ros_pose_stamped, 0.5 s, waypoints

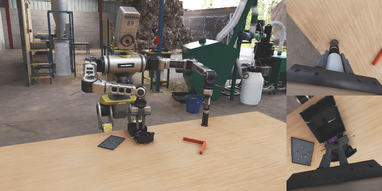R 462 -18 83, 6 0 -100, 21 98 2, 23. L 394 479 141, 0 0 -100, 73 -69 0, 36. Base. Camera 1658 -474 643, -89 35 -28, 36 93 3
right_pose: {position: {x: 0.4623, y: -0.0177, z: 0.0834}, orientation: {x: 0.106, y: 0.994, z: 0.005, w: 0.030}}
right_gripper: {position: 0.0226}
left_pose: {position: {x: 0.3944, y: 0.4788, z: 0.1414}, orientation: {x: -0.918, y: -0.396, z: 0.000, w: 0.002}}
left_gripper: {position: 0.0365}
base: {forward: 0.0000, left: 0.0000, turn_left: 0.000}

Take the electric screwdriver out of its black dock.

right_pose: {position: {x: 0.4569, y: -0.0441, z: 0.0850}, orientation: {x: 0.423, y: 0.906, z: 0.012, w: 0.018}}
right_gripper: {position: 0.0086}
left_pose: {position: {x: 0.3937, y: 0.4801, z: 0.1914}, orientation: {x: -0.918, y: -0.396, z: -0.002, w: 0.003}}
left_gripper: {position: 0.0265}
